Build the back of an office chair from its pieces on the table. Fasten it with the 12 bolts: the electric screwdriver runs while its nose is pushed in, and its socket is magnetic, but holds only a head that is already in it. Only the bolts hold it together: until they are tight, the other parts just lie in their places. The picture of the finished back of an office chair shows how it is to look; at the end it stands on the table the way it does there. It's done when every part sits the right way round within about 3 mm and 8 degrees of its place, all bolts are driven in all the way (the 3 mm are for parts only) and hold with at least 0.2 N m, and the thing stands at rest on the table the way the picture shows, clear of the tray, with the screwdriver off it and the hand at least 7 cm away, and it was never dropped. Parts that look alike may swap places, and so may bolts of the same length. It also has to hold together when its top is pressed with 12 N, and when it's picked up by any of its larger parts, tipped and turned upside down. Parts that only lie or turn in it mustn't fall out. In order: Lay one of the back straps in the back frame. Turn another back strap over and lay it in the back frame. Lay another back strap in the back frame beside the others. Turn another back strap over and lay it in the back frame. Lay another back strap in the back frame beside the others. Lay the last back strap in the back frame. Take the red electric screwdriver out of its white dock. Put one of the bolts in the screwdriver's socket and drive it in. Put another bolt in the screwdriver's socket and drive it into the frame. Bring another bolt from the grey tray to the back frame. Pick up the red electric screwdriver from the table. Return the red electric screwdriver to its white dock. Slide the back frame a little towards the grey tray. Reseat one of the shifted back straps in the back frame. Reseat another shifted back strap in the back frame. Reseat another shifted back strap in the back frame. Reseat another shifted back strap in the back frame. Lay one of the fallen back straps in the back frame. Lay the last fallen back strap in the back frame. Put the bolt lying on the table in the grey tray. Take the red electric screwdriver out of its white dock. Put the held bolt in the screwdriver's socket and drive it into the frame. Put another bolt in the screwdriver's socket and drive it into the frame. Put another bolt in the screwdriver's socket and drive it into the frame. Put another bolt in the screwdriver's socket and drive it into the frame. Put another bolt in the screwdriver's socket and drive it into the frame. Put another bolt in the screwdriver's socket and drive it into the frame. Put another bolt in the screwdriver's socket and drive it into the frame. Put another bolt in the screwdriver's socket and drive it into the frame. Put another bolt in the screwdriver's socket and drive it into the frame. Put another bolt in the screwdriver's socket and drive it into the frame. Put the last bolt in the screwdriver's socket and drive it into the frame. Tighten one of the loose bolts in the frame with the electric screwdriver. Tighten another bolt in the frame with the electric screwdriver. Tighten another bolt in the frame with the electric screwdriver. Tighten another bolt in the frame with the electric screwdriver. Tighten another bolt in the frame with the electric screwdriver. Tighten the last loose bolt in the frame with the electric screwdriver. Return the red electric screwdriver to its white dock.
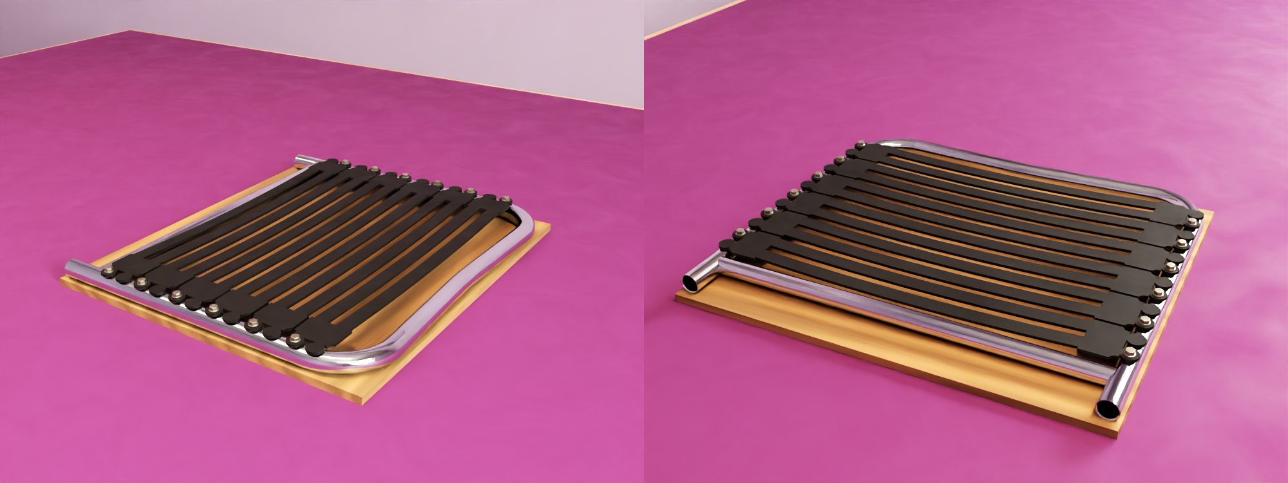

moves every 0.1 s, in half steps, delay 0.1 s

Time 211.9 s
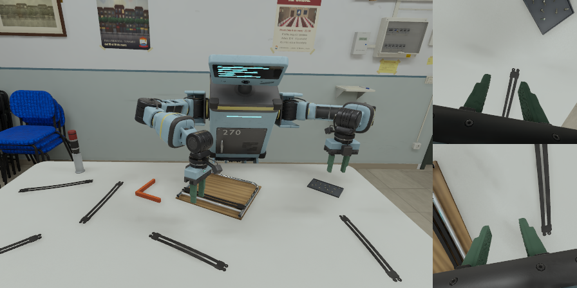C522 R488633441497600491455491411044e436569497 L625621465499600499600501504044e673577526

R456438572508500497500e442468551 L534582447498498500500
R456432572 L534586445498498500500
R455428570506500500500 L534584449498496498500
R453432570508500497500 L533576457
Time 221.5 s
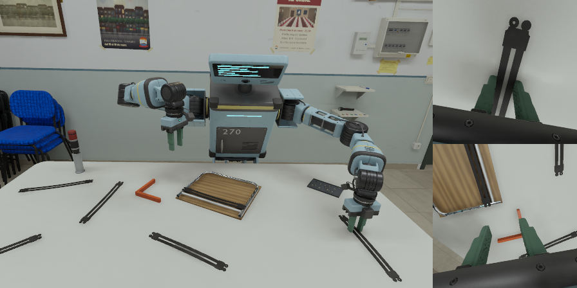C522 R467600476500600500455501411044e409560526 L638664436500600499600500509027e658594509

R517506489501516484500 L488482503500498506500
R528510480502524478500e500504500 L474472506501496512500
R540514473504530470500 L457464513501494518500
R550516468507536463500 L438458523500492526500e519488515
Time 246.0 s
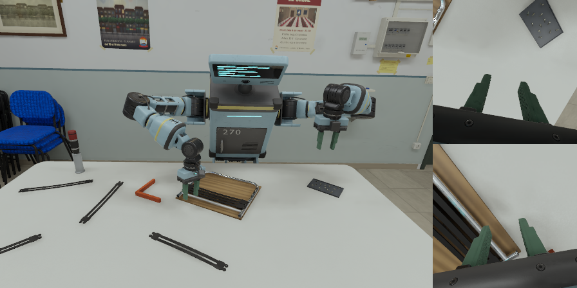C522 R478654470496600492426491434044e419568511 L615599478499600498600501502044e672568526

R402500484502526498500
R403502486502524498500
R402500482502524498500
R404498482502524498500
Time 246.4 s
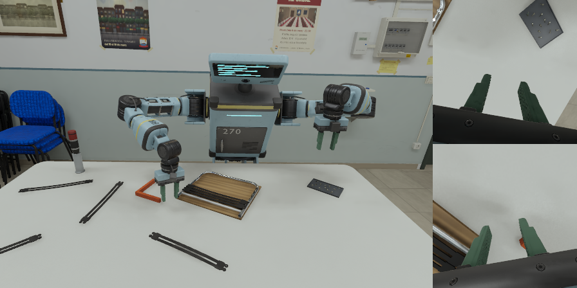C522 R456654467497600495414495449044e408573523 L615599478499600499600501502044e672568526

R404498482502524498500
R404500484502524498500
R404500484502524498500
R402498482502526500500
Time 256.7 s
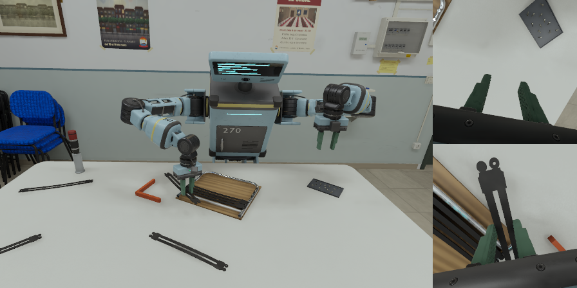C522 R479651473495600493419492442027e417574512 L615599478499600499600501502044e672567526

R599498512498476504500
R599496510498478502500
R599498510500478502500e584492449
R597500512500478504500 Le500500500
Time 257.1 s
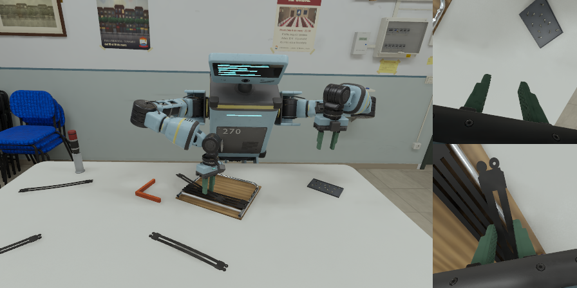C522 R501650475494599491431489428027e433573499 L615599478499600499600501502044e672568526

R599502512498478502500e591498459
R595502514500478502500
R593492509498478502500
R581500510500480504500
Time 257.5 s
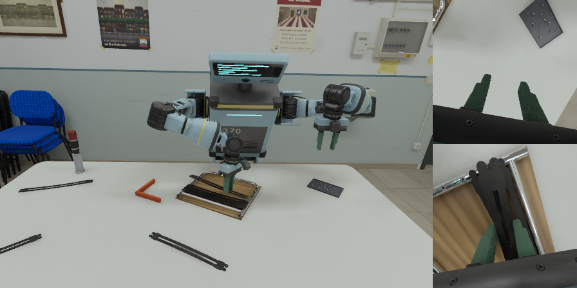C522 R523650478494599489444487418027e453572490 L615599478499600499600501502044e672567526

R565498507498484502500
R544498504498490500500
R526500502500494500500
hold
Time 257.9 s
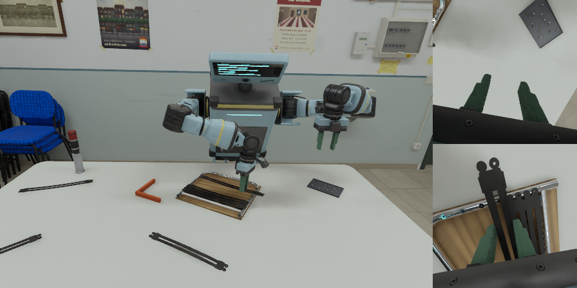C522 R537650480493599488455486412027e467573487 L615599478499600499600501502044e672567526

R502500500
hold
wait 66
R498502500
R492506503
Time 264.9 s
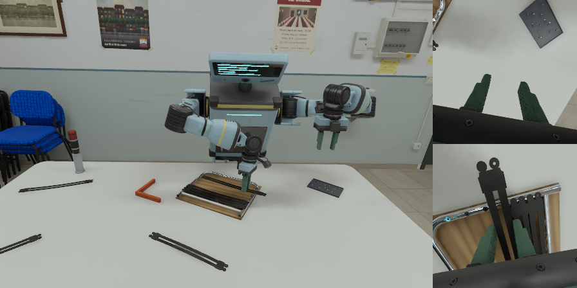C522 R539650480493599488456486411027e469573487 L615599478499600499600501502044e672567526

R483510507
R475514510
R467520515e472500504
R461524517
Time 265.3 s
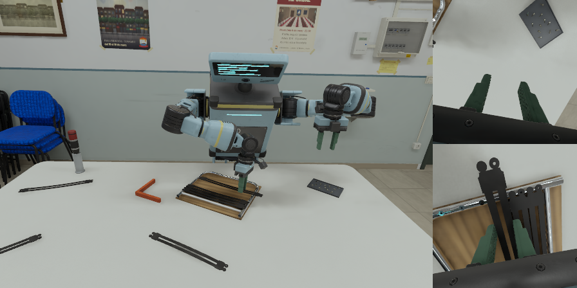C522 R534653481493599488456486411027e466574487 L615599478499600499600501502044e672567526

R461524519
R465526519500498500500
R475522512
R483518507
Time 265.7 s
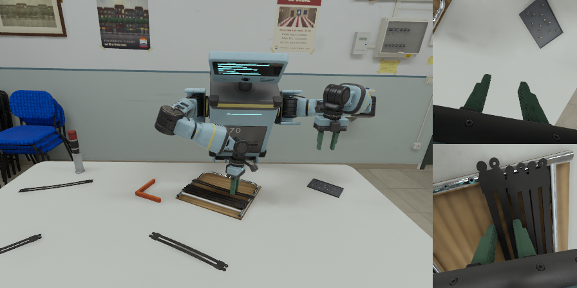C522 R526658485493599488457486411027e459576488 L615599478499600499600501502044e672567526

R490512505
R496508502
hold
hold
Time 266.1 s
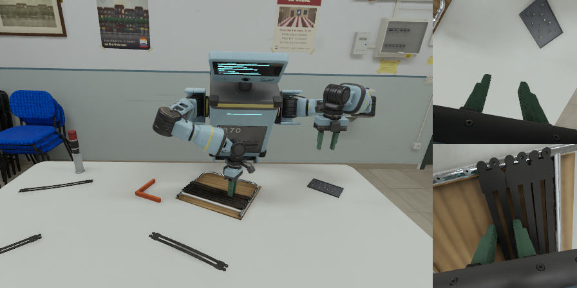C522 R525660486494599487456486411027e457577489 L615599478499600499600501502044e672567526

hold
hold
hold
hold
R498502502
R498500502
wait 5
R500500500500500500515
R500500500500500500506
hold
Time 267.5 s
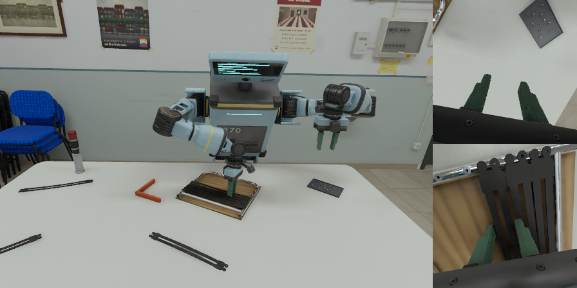C522 R525660486494599487456486411039e457577489 L615599478499600499600501502044e672567526

hold
hold
hold
hold
hold
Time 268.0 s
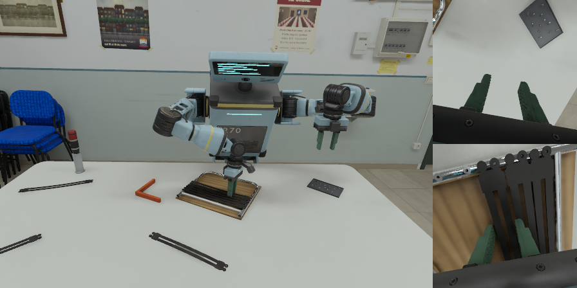C522 R525660486494599487456486411033e457577489 L615599478499600499600501502044e672567526

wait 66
R500498500
R500494500500502500500
R496488496500506498511
R487482487500516498500
R478480478500530496500
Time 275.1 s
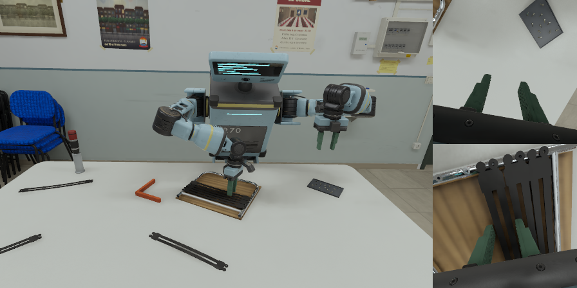C522 R524659486494599487455486412040e456576489 L615599478499600499600501502044e672567526

R465484467500546494500
R457488459499558492500
R448488454499568490500e449498520
R444490450499572490500
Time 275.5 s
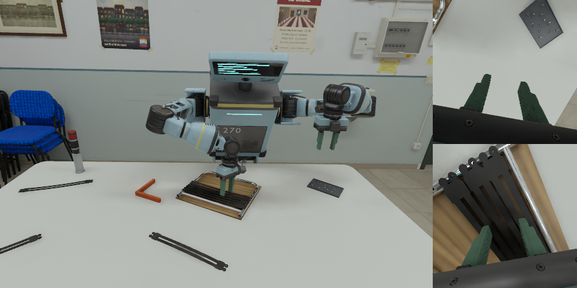C522 R517655479494599489428488432044e447576491 L615599478499600499600501502044e672567526

R444492446499572492500
R444494446499570492500
R444496450500570494500e467500519
R446498454502572494500
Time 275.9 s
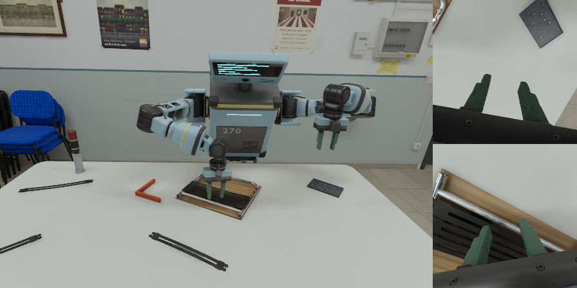C522 R504653468496600492402494480044e437577496 L615599478499600499600501502044e672567526

R446498452500572494500
R444498452500572494500
R444496448500572494500
R444498448500572494500e487500509
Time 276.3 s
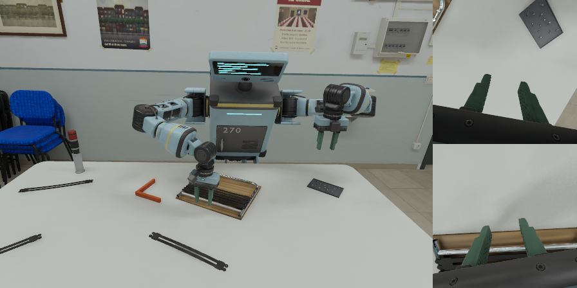C522 R492652457497600494406499535044e431578500 L615599478499600499600501502044e672567526

R444500450502572496500
R442498450502572496500
R440500451500572496500
R442500450500570496500
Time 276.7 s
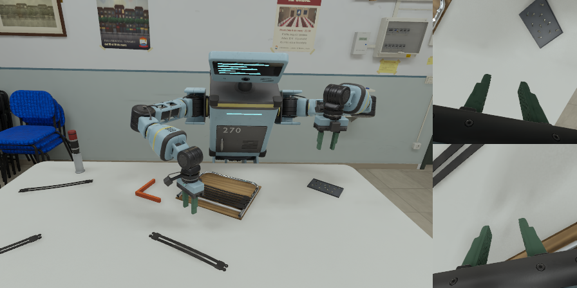C522 R479652446498600497440501580044e429579501 L615599478499600499600501502044e672567526

R442502448502572498500
R444504448502572498500
R444502448502572498500e519502486
R444498450502568498500
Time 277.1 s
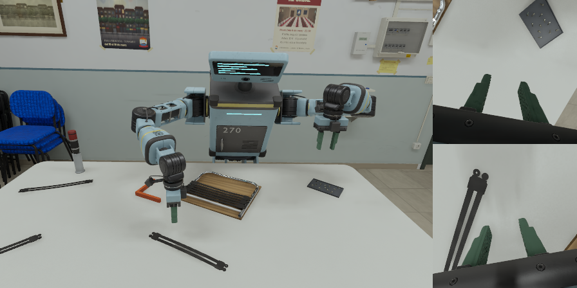C522 R467653435499600499491501600044e430581500 L615599478499600499600501502044e672567526

R450496454500560500500
R461500463500552500500
R474500474500536500500
R485500483500520500500
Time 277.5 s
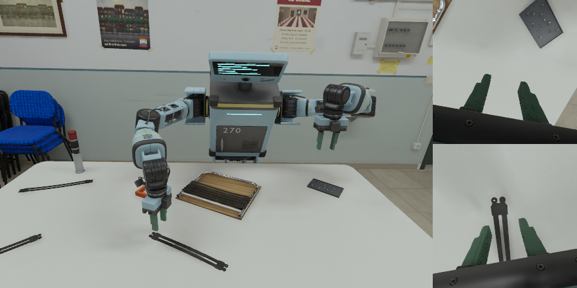C522 R456652425500600501538499593044e435582497 L615599478499600499600501502044e672567526

R493500493500510500500
R500500498
hold
hold
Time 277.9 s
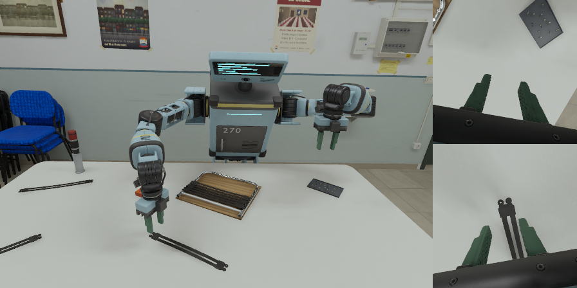C522 R454652423501600501547499588044e437583496 L615599478499600499600501502044e672567526

hold
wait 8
R504506498
R512514495
R519524492
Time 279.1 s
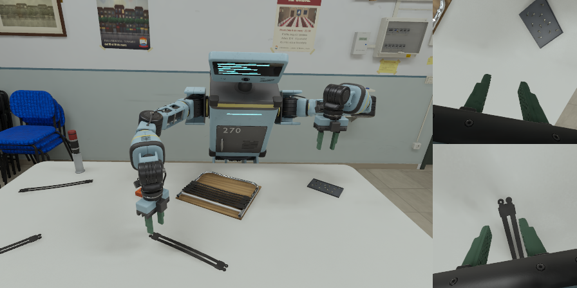C522 R455653423500600501546499589044e438583496 L615599478499600499600501502044e672567526

R525530490
R529534490
R529534492
R524530494
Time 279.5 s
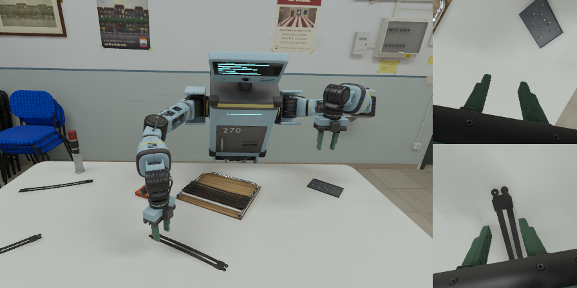C522 R461660421500600501546499589044e443587493 L615599478499600499600501502044e672567526

R516524497
R506516498
R502508500
hold
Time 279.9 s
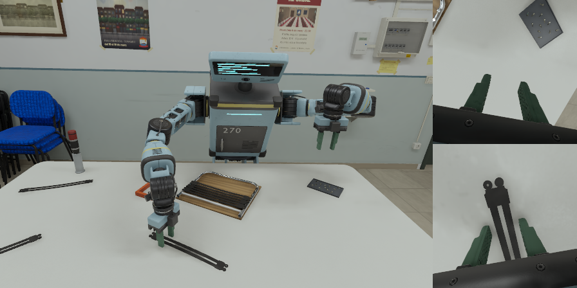C522 R463664420500600501546499589044e447590492 L615599478499600499600501502044e672567526

hold
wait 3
R500500500500500500496
hold
R500500500500500500496
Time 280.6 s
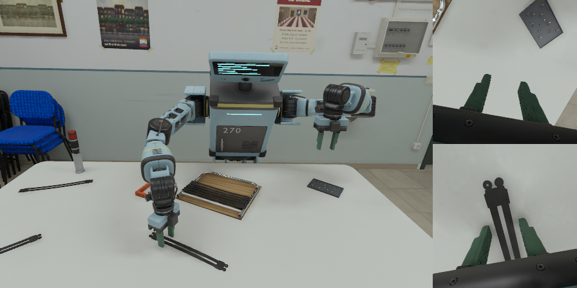C522 R463664420500600501546499589040e447590492 L615599478499600499600501502044e672567526

hold
R500500500500500500496
hold
R500500500500500500496
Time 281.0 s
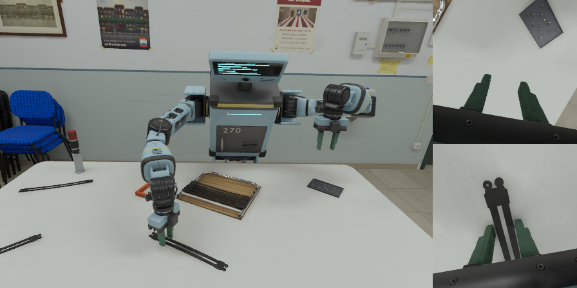C522 R463664420500600501546499589032e447590492 L615599478499600499600501502044e672567526

hold
R500500500500500500496
hold
hold
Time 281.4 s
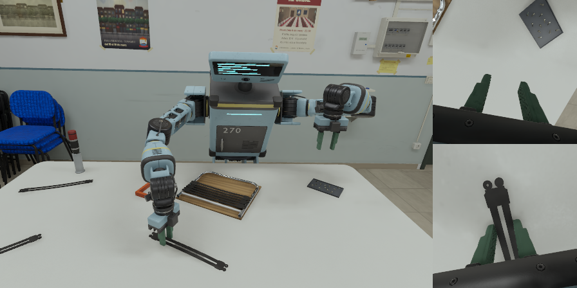C522 R463664420500600501546499589027e447590492 L615599478499600499600501502044e672567526

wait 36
R502498500500500500490 L500500500500498500500
R502492500 L498502500500492502500
R506484500500496498500 L494504500500484504500
R512474503499486492500 L488506501501472508500
R521466506499476486500 L484508499503460512500
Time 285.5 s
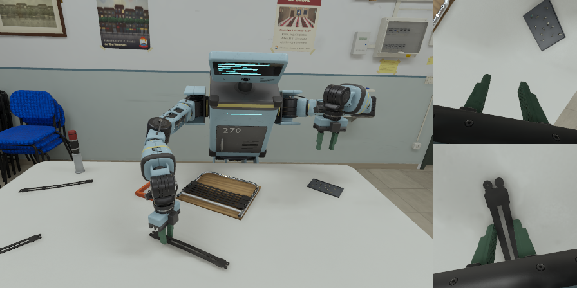C522 R465662420502600501544499590027e447589492 L614600478497600499599503511044e672567526

R533460511496466480500 L482510499503450514500
R547456514494456476500 L480512498505444516500
R554456518492450473500 L478510498507442517500
R556458520489446469500 L478510498509440517500e507502509
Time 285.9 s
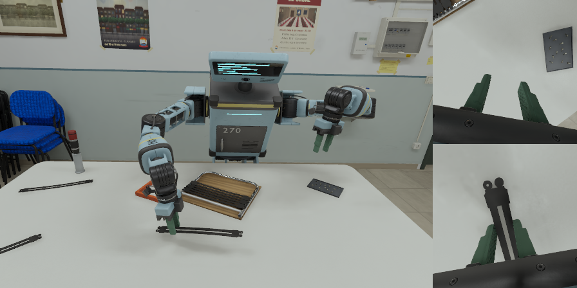C522 R473653423517599500516498599027e441586494 L610602478486599499586513549044e673569527

R554460518487446469500 L478510498511442517500
R555458516483448469500 L476512498513442517500
R555458516480448470500 L478512496515442517500
R553456516476450470500 L478510496515444517500
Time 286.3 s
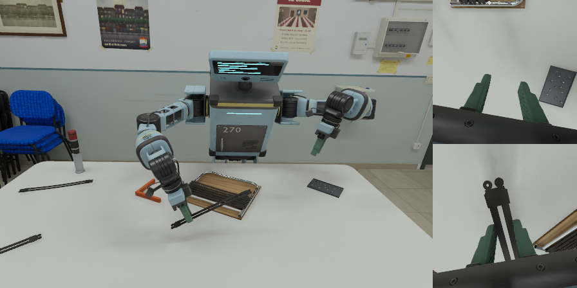C522 R485644427540592500476510596027e436586497 L605605477474597499554515583044e674570529

R554456520473452468500 L478508498518444519500
R554454520471454468500 L478510500522444518500e505502510
R551456516468456470500 L478510500523446516500
R553458512465456469500 L478510500523446516500
